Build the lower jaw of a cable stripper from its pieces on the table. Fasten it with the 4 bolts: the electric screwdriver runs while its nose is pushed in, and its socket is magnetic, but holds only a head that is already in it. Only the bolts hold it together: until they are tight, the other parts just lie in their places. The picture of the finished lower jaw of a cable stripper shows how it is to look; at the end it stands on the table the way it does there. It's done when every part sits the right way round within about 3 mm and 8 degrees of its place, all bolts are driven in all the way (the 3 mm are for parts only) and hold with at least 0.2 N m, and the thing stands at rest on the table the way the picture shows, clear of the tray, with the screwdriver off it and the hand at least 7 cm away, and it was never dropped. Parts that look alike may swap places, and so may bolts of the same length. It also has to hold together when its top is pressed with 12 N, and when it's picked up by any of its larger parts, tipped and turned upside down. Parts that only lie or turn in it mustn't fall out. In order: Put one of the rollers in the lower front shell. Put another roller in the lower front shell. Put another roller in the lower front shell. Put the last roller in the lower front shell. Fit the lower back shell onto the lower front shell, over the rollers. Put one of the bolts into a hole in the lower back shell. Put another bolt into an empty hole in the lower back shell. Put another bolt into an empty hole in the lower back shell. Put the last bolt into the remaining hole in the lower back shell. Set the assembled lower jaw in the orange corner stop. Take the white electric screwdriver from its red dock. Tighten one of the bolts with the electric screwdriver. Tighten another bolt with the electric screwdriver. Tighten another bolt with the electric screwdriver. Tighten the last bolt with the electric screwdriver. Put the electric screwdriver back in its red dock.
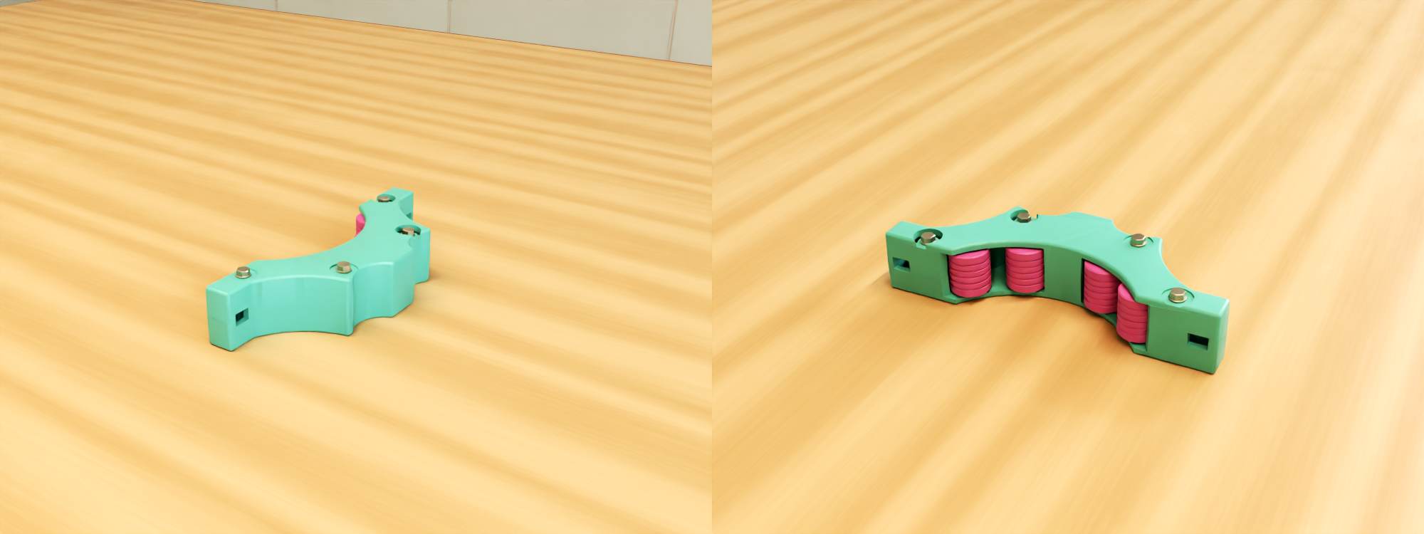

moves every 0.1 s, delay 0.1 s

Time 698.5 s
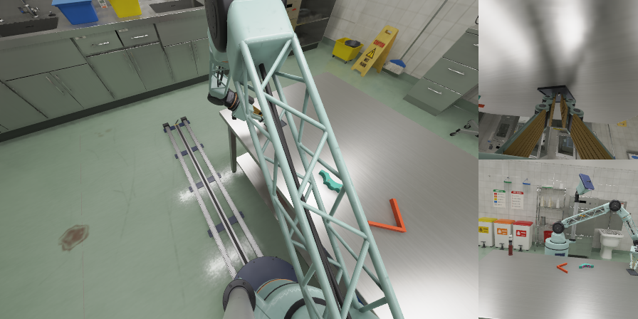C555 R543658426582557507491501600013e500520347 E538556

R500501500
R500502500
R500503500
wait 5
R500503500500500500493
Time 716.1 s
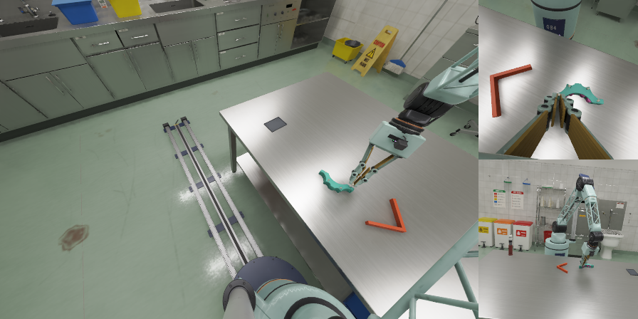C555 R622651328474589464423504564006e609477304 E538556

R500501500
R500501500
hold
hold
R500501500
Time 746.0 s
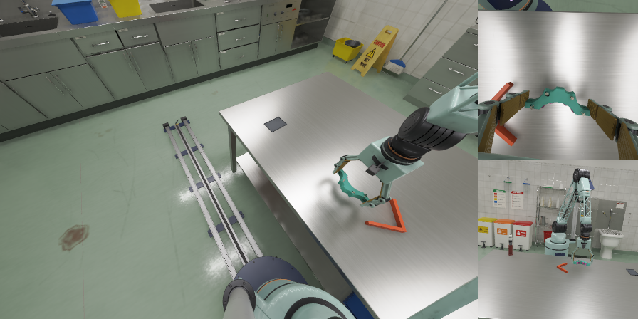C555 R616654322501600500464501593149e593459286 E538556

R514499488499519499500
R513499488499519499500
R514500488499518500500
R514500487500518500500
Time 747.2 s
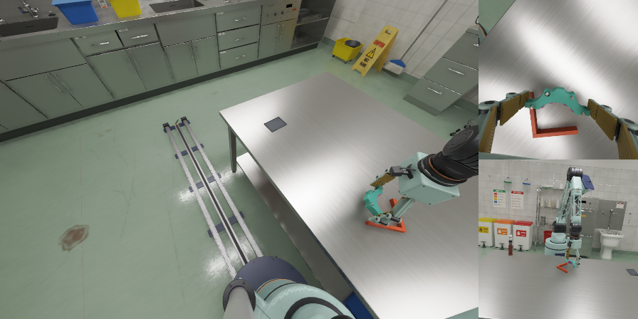C555 R634653306499600499547501588149e605458275 E538556

R514500488500518499500
R514499487499518499500
R514500487499518499500
R513500488499518499500
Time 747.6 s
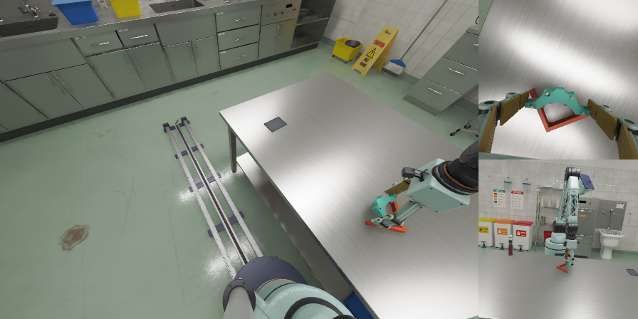C555 R640653300499600500569501572149e609458271 E538556

R513500488499517499500
R512500489499516500500
R510501491500513500500
R508502493500510499500
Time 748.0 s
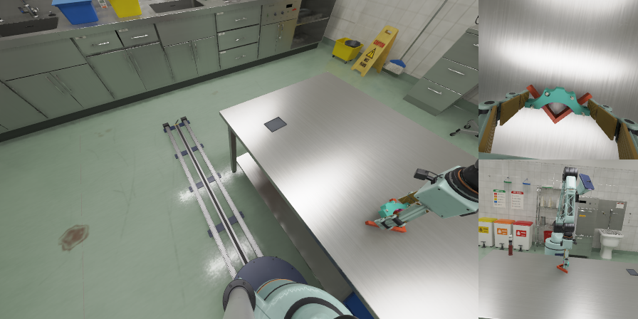C555 R645654295499600500586501552149e613458268 E538556

R506501495499508499500
R504501497499506499500
R502501499
hold
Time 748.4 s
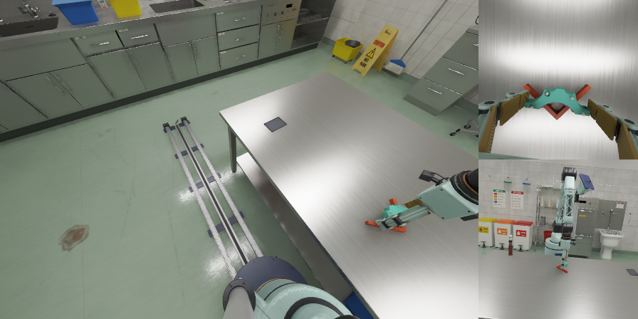C555 R648655293499600499591501542149e615459267 E538556

R500499500500500500500
hold
hold
hold
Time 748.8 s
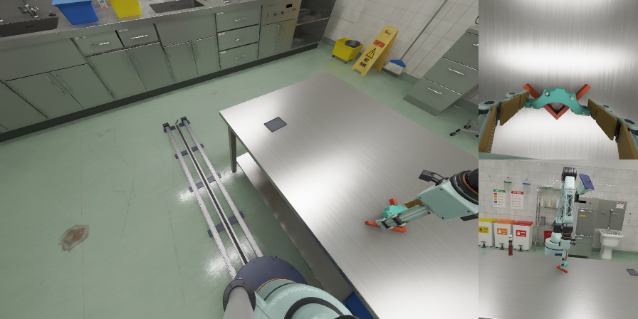C555 R648654293500600499591501542149e615459267 E538556

B502505495
R500500500 B506516483
B510527472
B511530471
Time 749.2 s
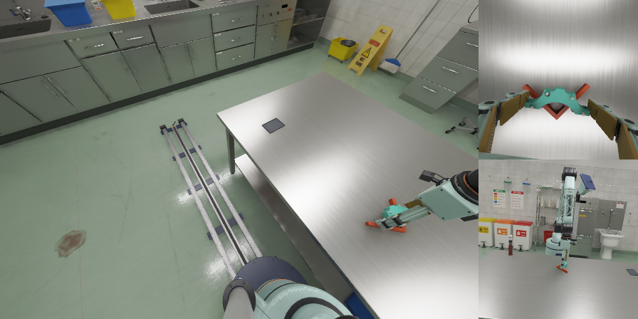C555 R648654293499600500591501542149e615459267 E538556

B508522479
hold
B500500499
B499499500
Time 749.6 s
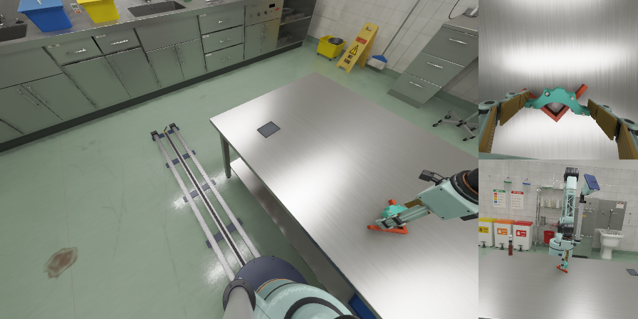C555 R648654294500600499591501542149e615459267 E538556

B500501499
B501502498
B501503497
B501503496
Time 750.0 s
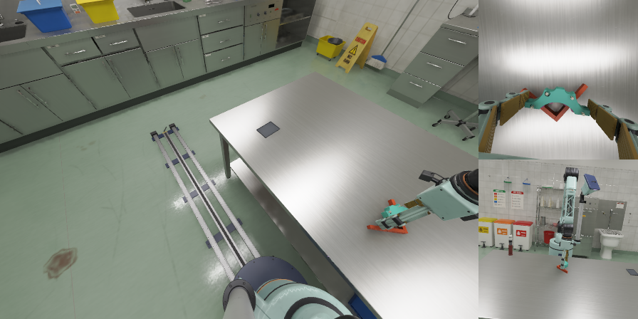C555 R648655293499600499591501542149e615459267 E538556

B501504496
B501505496
B502505495
B502506494
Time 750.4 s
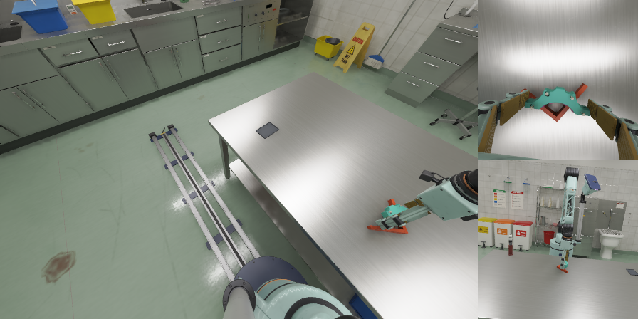C555 R648654293500600499591501542149e615459267 E538556

B501506494
B502507494
B502507493
B502508492
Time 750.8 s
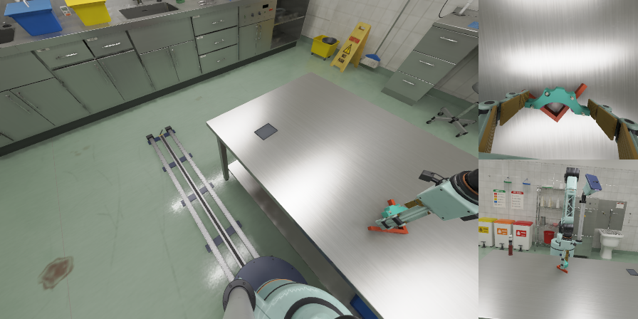C555 R648655293499600499591501542149e615459267 E538556

B502508492
B502508492
B503508492
B503509491
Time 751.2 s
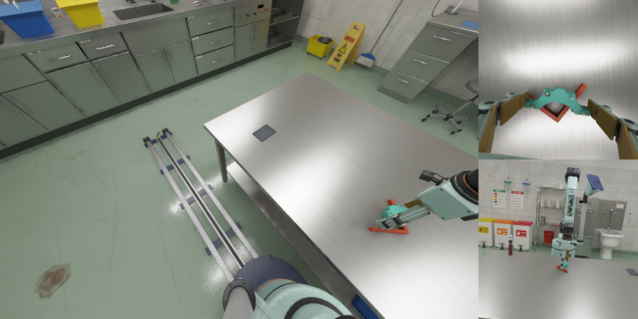C555 R648654294500600499591501542149e615459267 E538556

B502510491
B502510491
B502510491
B502510490
